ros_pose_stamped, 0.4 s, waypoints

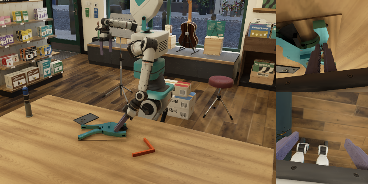R 485 -64 316, 0 0 -100, -1 -100 0, 128. L -41 654 52, 48 32 -82, -50 86 5, 8. Base. Camera -783 1871 868, 41 -83 -37, -89 -45 1
right_pose: {position: {x: 0.4852, y: -0.0638, z: 0.3156}, orientation: {x: -1.000, y: 0.003, z: 0.000, w: 0.001}}
right_gripper: {position: 0.1280}
left_pose: {position: {x: -0.0413, y: 0.6539, z: 0.0517}, orientation: {x: -0.240, y: 0.922, z: 0.100, w: 0.285}}
left_gripper: {position: 0.0082}
base: {forward: 0.0000, left: 0.0000, turn_left: 0.000}

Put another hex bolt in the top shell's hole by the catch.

right_pose: {position: {x: 0.4853, y: -0.0637, z: 0.3159}, orientation: {x: -1.000, y: 0.003, z: 0.000, w: 0.001}}
left_pose: {position: {x: -0.0413, y: 0.6538, z: 0.0548}, orientation: {x: -0.240, y: 0.922, z: 0.101, w: 0.285}}
left_gripper: {position: 0.0232}
